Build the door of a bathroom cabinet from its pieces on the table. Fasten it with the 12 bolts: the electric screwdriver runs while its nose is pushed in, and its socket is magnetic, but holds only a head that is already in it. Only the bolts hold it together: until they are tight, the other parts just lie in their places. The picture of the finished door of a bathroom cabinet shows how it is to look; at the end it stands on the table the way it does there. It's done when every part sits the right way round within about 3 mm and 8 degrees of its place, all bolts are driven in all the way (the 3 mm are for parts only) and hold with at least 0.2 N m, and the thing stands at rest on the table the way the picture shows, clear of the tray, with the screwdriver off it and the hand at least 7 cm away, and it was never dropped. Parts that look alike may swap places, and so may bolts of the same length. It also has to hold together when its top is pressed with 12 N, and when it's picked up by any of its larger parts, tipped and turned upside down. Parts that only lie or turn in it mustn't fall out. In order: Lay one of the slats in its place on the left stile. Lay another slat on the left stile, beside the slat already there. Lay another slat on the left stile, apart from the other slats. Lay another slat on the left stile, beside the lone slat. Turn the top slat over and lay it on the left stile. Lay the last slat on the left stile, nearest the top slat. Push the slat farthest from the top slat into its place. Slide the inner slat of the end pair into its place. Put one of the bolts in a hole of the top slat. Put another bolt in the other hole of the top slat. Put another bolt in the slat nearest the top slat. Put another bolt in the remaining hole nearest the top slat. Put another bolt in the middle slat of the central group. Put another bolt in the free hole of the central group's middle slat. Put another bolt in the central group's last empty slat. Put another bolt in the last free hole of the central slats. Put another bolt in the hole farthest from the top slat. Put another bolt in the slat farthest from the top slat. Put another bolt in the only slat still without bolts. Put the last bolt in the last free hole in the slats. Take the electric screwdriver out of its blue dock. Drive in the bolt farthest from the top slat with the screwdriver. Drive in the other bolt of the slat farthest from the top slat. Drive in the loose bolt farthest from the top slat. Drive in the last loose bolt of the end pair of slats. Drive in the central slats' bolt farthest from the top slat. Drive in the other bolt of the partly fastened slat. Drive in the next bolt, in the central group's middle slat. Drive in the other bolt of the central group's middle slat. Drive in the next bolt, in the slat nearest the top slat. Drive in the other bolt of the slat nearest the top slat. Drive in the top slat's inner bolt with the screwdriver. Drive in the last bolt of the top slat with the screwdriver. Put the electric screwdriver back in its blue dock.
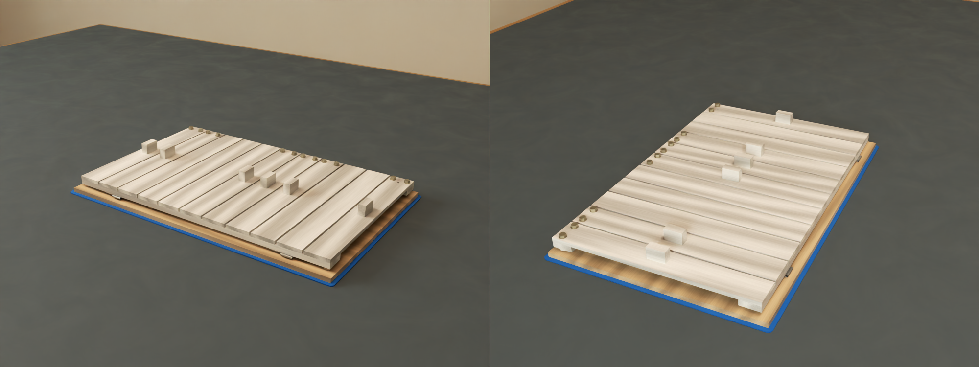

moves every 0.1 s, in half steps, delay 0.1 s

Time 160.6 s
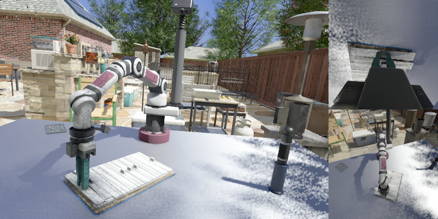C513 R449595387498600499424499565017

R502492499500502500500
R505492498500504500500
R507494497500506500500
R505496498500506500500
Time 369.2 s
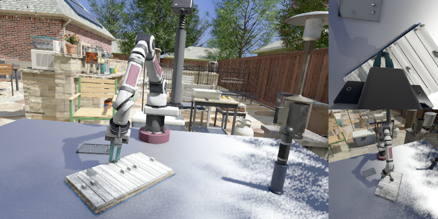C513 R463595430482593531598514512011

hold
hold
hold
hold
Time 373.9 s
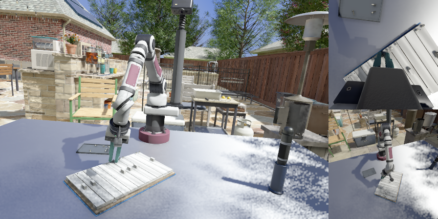C513 R463595430482593531598514512011

R499486503
R495478504495498498500
R489474509488496497500
R482476515480494494500
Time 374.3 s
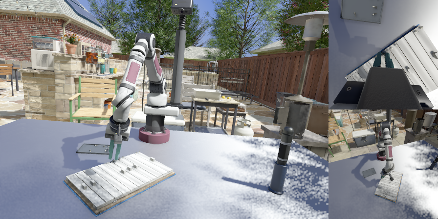C513 R462592431483594530598514513011

R476478520473494488500
R470482522467492486500
R469484525466490487500
R469488525466490487500
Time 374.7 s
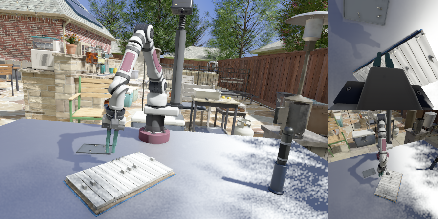C513 R458587434489599511598509515011

R471490524467490486500
R472492521471492489500
R474494520474492490500
R476498520474492492500
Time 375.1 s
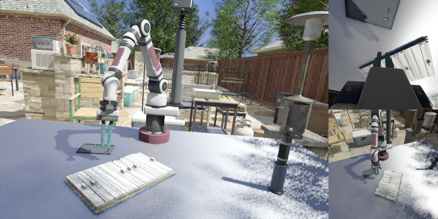C513 R452585439498599488598505520011

R480500518476494491500
R480502518476494491500
R480502518475492489500
R476502520472490491500
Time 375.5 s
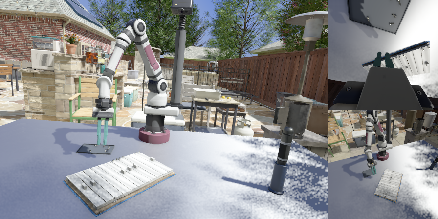C513 R447585443505595471597502524011

R474504520469490490500
R470506522466490489500
R469508525466490489500
R468510527464490488500
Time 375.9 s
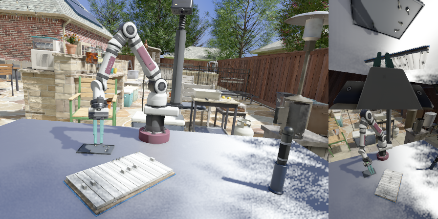C513 R442586448516586452595499530011

R469514529464490488500
R468518527464490488500
R470520527466490487500
R474522525468492488500
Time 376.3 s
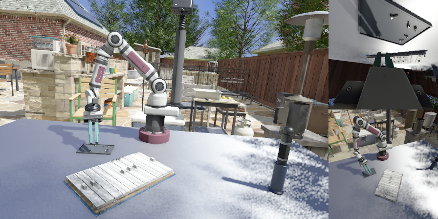C513 R436589453527569433593499537011

R478524523474494492500
R485522516482496495500
R491518509490498498500
R497512503497498499500
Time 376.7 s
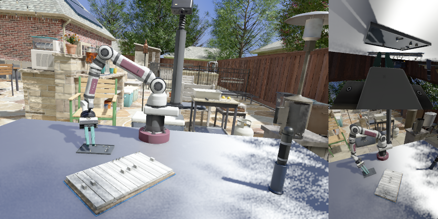C513 R431594458535553423591500542011

hold
R500502500500500500500
hold
hold
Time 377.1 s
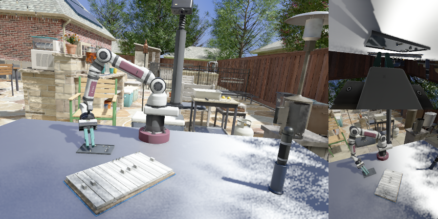C513 R431595458536551422591500542011

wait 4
R500502500
R500504500
R500508500
R498512501
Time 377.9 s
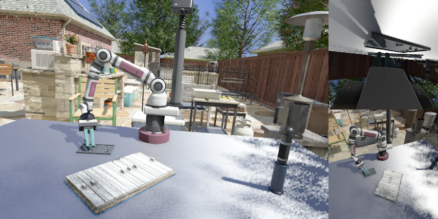C513 R431596458536551422591500542011

R498514501
R499514498
R499512498
R500508500
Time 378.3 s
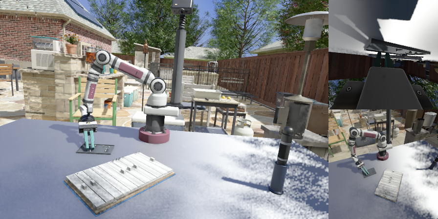C513 R431598458536551422591500542011

hold
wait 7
R500502500
R500502500502500499489
hold
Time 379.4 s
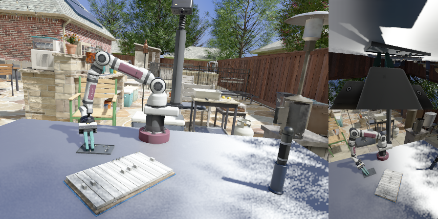C513 R430599458536551422591500542011

hold
hold
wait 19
R502498499
R502494499
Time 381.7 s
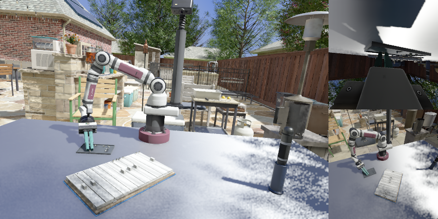C513 R430599458536551422591500542006

R504488498503502501500
R505482496505502502500
R508476490510504502500
R514472483517504503500
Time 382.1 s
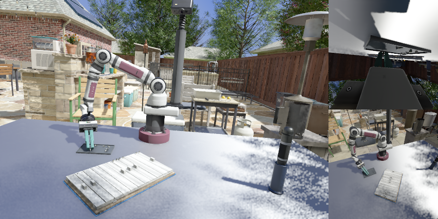C513 R431597458535553423591500541006

R521472478527508506500
R525476473533510505500
R526478471536510506500
R528482470536510506500
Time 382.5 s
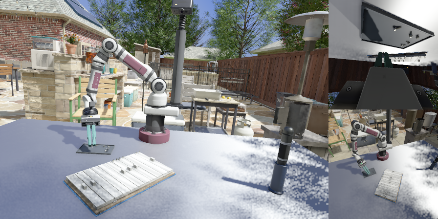C513 R435591454529567432593496536006

R529484472536510506500
R529486472536512506500
R529488472536510506500
R527490472534510507500
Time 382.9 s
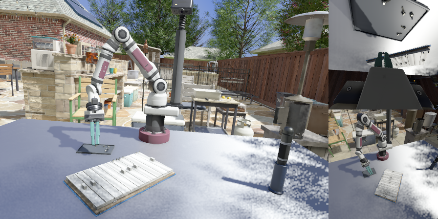C513 R440588448520584449596493527006

R523492474532510508500
R524494476531512506500
R522496477531510506500
R522498477531510506500
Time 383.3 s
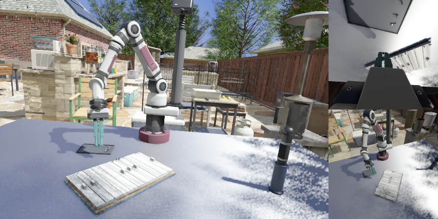C513 R445586442512594470598493518006

R524500476531512506500
R526502475531512506500
R528504474534512507500
R528506474536512508500
